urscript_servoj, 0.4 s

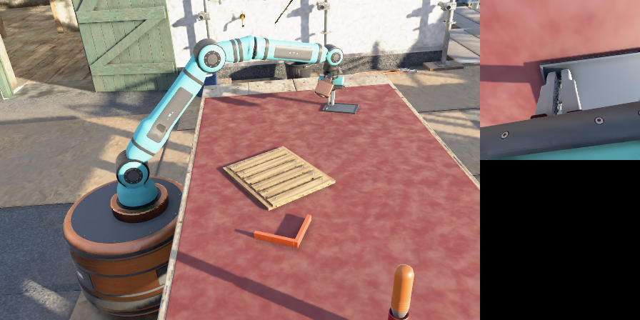R joints -15 37 66 0 77 123, 972 250 16, 0 -1 -100, 95 -30 1, 6. Base. Camera 611 -1668 832, -4 87 -49, 100 0 -8
servoj([-0.2684, 0.6518, 1.1455, -0.0025, 1.3419, 2.1499])
rq_move(240)
set_base([0.000, 0.000, 0.0000])

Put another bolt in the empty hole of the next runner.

servoj([-0.2646, 0.6488, 1.1354, 0.0012, 1.3524, 2.1451])
rq_move(255)
set_base([0.000, 0.000, 0.0002])
